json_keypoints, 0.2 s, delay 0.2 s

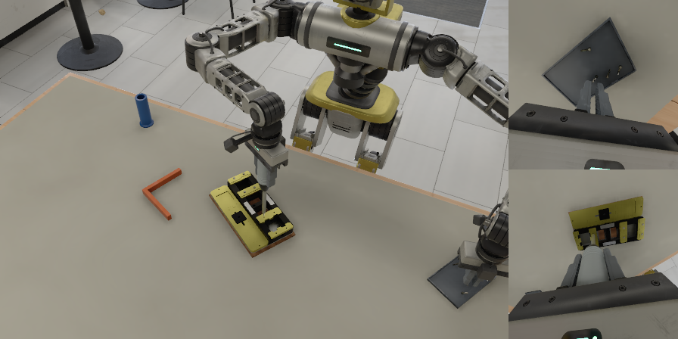R 483 -60 967, 0 0 -100, -50 -87 0, 38. L 423 475 793, -1 0 -100, -21 98 1, 9. Base. Camera 1163 249 1799, -61 -30 -74, -45 89 0
{"right": {"points": [483.0, -60.0, 1087.4, 497.7, -35.1, 967.4, 468.8, -85.0, 967.3]}, "left": {"points": [424.0, 474.2, 912.7, 420.3, 489.0, 792.8, 426.5, 460.3, 792.6]}, "base": [0.0, 0.0, 0.000]}

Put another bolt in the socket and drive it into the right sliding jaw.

{"right": {"points": [482.8, -59.5, 1080.0, 495.0, -38.8, 960.0, 471.2, -80.0, 960.0]}, "left": {"points": [422.2, 474.0, 899.5, 418.6, 489.1, 779.6, 424.6, 460.0, 779.4]}}
